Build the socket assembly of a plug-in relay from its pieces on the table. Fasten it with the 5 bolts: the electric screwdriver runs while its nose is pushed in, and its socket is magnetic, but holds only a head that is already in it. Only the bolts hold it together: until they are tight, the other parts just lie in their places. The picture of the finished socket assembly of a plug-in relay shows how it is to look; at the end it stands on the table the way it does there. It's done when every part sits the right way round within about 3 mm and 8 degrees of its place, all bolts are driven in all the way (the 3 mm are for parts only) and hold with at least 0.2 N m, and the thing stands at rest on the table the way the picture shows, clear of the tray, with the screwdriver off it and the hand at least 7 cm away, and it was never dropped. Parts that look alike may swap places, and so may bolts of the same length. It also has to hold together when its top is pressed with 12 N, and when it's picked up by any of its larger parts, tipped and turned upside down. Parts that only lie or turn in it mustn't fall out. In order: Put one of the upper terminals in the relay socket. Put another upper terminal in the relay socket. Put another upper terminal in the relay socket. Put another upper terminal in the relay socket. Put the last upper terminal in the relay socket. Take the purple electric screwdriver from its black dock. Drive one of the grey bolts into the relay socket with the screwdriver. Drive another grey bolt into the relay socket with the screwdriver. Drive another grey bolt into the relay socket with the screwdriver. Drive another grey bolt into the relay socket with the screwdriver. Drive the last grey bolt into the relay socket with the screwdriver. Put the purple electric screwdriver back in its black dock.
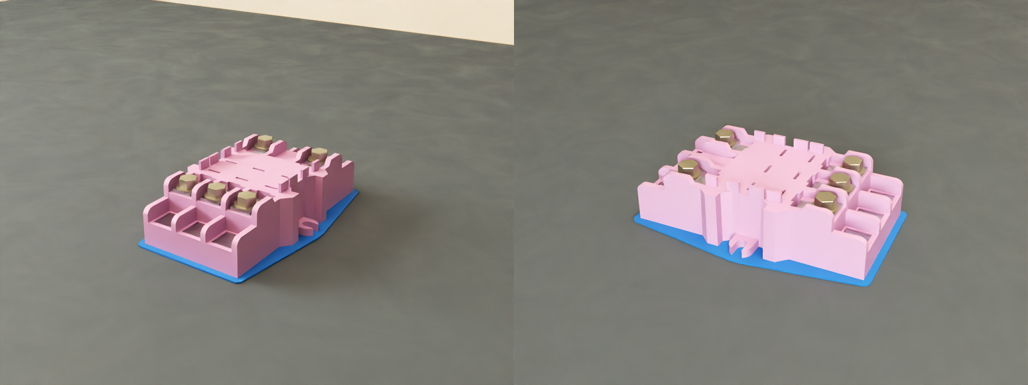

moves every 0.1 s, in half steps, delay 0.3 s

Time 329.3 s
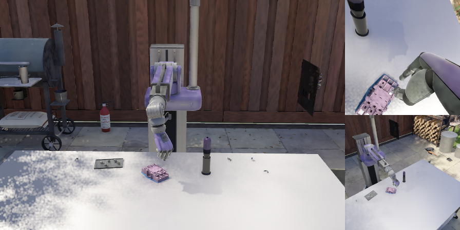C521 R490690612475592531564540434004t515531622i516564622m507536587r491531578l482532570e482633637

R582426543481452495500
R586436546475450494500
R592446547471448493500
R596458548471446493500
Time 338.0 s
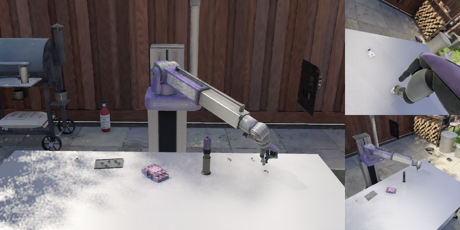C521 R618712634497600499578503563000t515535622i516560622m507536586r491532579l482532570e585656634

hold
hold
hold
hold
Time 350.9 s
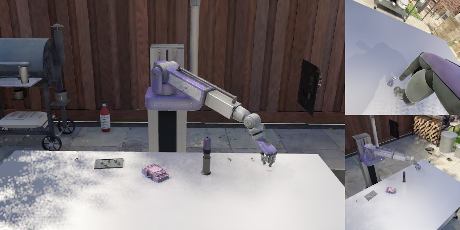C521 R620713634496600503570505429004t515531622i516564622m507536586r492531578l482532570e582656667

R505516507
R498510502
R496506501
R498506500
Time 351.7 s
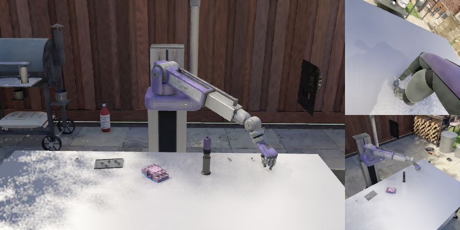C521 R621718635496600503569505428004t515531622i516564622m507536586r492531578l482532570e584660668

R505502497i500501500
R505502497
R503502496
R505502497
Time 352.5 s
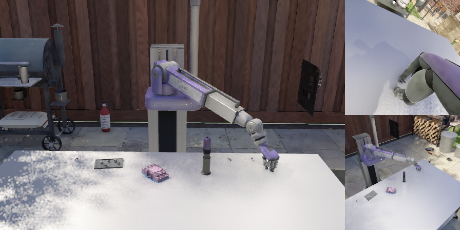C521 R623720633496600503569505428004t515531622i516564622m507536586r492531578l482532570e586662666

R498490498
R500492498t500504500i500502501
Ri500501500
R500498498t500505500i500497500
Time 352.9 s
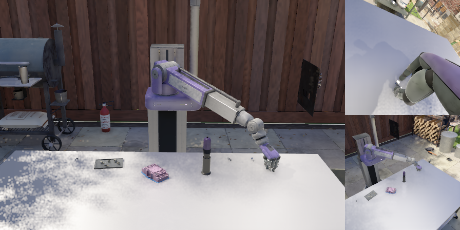C521 R624719633496600503569505428004t515531622i516564622m507536586r492531578l482532570e586661665

R500498498t500504500i501493499
R500498498t500504500i500499500
Ri500499500
R500496498t499504500i500497500
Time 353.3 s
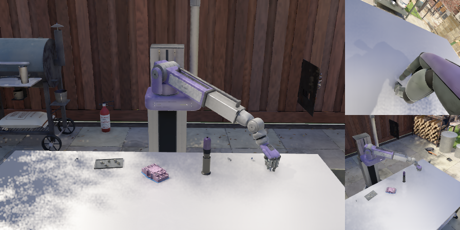C521 R624719632496600503569505428000t515535622i516563622m507536586r492531578l482532570e587661665

Rt500504500i501495499
R502496498t500505500i501495499
Rt500505499i501496499
hold
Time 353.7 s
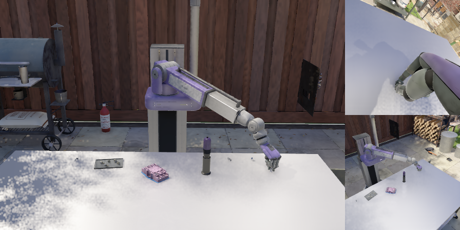C521 R625718632496600503569505428000t515539622i516560622m507536587r492531578l482532570e587661664

R498498500i500497499
Ri500499500
Rt499503499i499503501
Rt500507497i500499500m500498498r500500498l500500499
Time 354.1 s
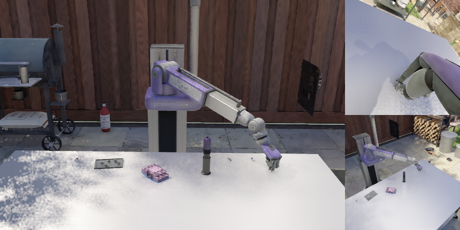C521 R625718631496600503569505428000t516540623i517555621m506537587r492531578l482532570e588660664

Rt500511496i501494498m500498496r500499496l501499496
hold
Rm500498496r500499496l502499496
Rm500498496r500499496l501499496
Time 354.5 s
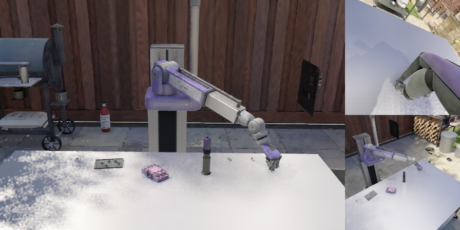C521 R625718631496600503569505428000t516541622i517556621m506537586r492531578l482532570e587661664

Ri501496499m500498496r500499496
Rm500498496r500499496l501500497
R498488500t501509497m500498496r500499496l501500497
R498478500m500498496r500499496
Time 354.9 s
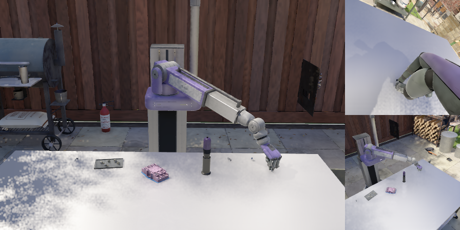C521 R625718631496600503569505428000t515542622i517554620m506537585r492530573l483531564e587661664

R498470500m501498496r500499496l500500498
R498468500m501498496
R500476500i500494498m501499496r500500497
hold
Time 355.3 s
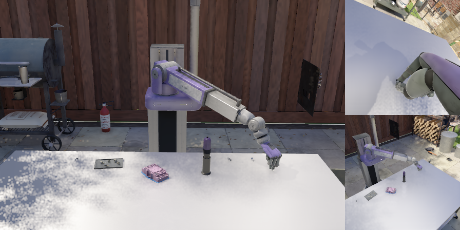C521 R625716631496600503569505428000t516543622i517555621m506536583r492529569l484530560e587659664

Rm500499496
Rm500499496r500501498
Rm500499496
Rm500499496
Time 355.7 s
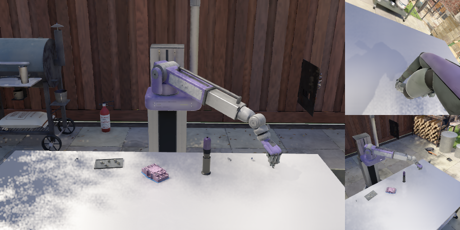C521 R625712631496600503569505428000t516543622i517555621m507536581r492528567l483531559e587655664

R498498500r499501498
Rm500498497
hold
Rr500500498
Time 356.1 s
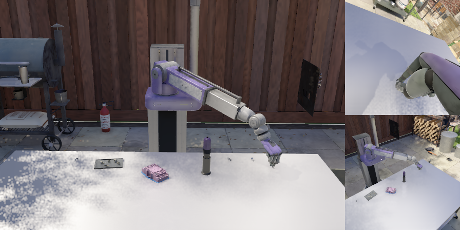C521 R625713631496600503569505428000t516543622i517555621m506536577r492529566l483531559e587655664

R498498502m500498498
hold
Rm501499497
Rm501499497
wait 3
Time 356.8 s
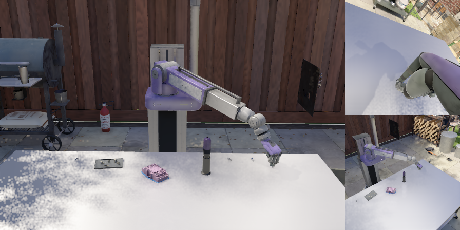C521 R625713631496600503569505428000t516543622i517555621m507534575r492529566l483531559e587656664

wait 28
R496486499
R490470500502502502500
R480446499501504504500
R472424496503504507500
R464408496505504509500
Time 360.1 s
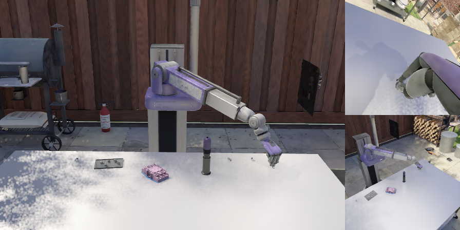C521 R625712631496600503569505428000t516543622i517555621m507534574r492529566l483531559e587655664

R456396499504506511500
R450394498504508511500
R448398496504508513500
R446404494506508515500
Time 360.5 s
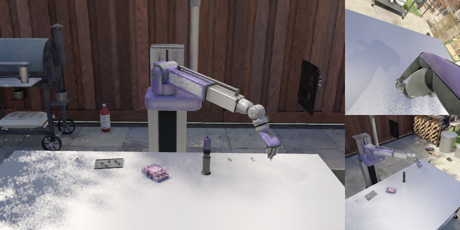C521 R620699630492600506567509427000t516543622i517555621m507534574r492529566l483531559e585643663

R442404495506508515500
R436406494508508515500
R430410493507510517500
R424418492509510520500
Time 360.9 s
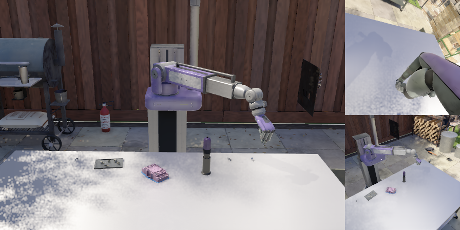C521 R610678630484598509562517423000t516543622i517555621m507534574r492529566l483531559e580624662

R418424493511512520500
R410434492511512522500
R402442491512514524500
R397458488514514525500
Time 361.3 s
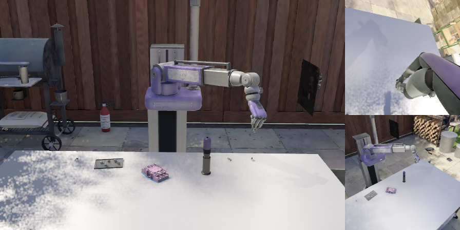C521 R596660629475596515555527421000t516543622i517555621m507534574r492529566l483531559e574608660

R391474483514516525500
R387486482516516525500
R383492482516516525500
R385496486518514525500
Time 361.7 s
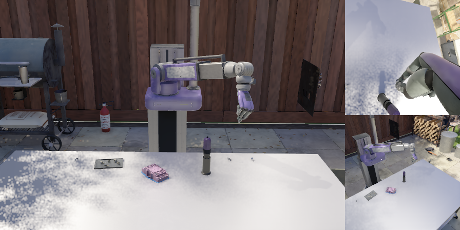C521 R577649627463589526542541419000t516543622i517555621m507534574r492529566l483531559e566597655

R382500489518516525500
R384506490519516523500
R386512488519514523500
R389526486519514521500
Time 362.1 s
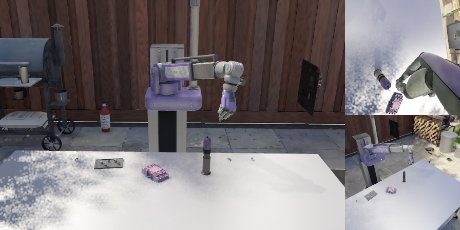C521 R554647624453579539526555421000t516543622i517555621m507534574r492529566l483531559e555596646

R393538485517514519500i501495499
R401556488515512519500
R407570489516510517500
R414582491516510515500
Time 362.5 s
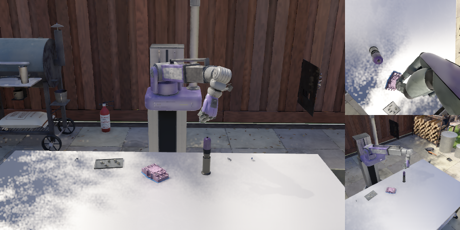C521 R531649622447565554509568427000t516543622i517555621m507534574r492529566l483531559e542600637

R419590489516512515500
R431594489514510512500
R441596491513508510500
R446600494511506508500
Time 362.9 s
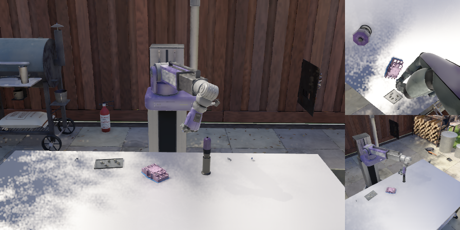C521 R512662620446553566495576435000t516543622i517555621m507534574r492529566l483531559e530615628

R446600496509506507500
R448598496507506507500
R452598496507506507500t501508497
R462588496505504505500
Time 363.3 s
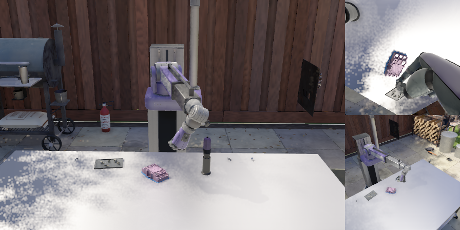C521 R500681619447541574484581444000t516543622i517555621m507534574r492529566l483531559e522635620

R470574497504504503500
R480550501502502502500
R488526502
R495510503
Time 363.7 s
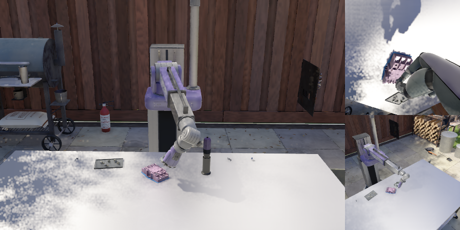C521 R491701618449534579478583450000t516543622i517555621m507534574r492529566l483531559e515654615

hold
hold
hold
hold
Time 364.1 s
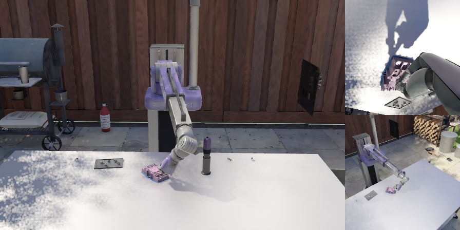C521 R488708618449532580476584451000t516543622i517555621m507534574r492529566l483531559e513661614

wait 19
R501502504503500505500
R507510505508500511500
R509514506510502514500
R506512503
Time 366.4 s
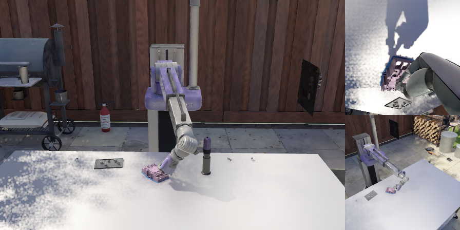C521 R488708618449533579476584451000t516543622i517555621m507534574r492529566l483531559e513661615

R500510502504500503500
R498508500506500503500
R498506500505500505500
R498504502505500505500
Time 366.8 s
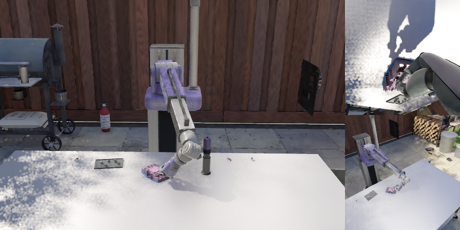C521 R490710618448525581470584455000t516543622i517555621m507534574r492529566l483531559e517666613

R497504504506498501500
R497506504508498499500
R498504502509496493500
R498502500512494488500
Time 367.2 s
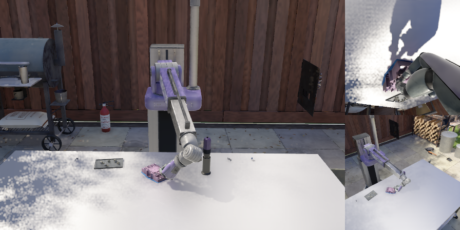C521 R489712618447520582468585458000t516543622i517555621m507534574r492529566l483531559e517669611

R500500500513492480500
R498500500514490474500
R496498501513490470500
R496498501511488467500
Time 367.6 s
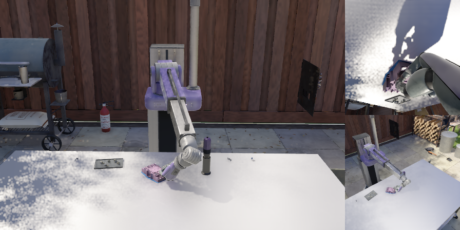C521 R489713618445517582474590464000t516543622i517555621m507534574r492529566l483531559e517671610

R495498503509488469500
R496498501507490471500
R496498501505494481500
R496498499502496490500
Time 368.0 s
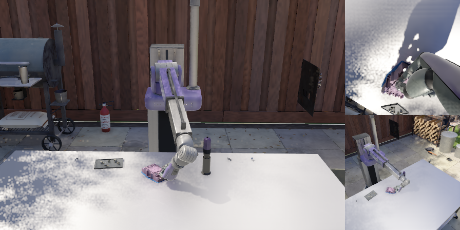C521 R489713618442522579497596471000t516543622i517555621m507534574r492529566l483531559e513669609

hold
hold
hold
hold
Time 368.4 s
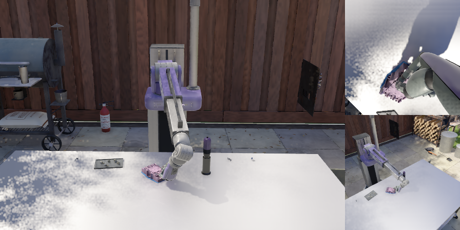C521 R488713618441526577509596474000t516543622i517554621m507534574r492529566l483531559e509667608

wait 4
R500498502496500497500
R500498502487496490500
R499496504477494482500
R499494504469494477500t500509497i501494498
R497492504467498477500
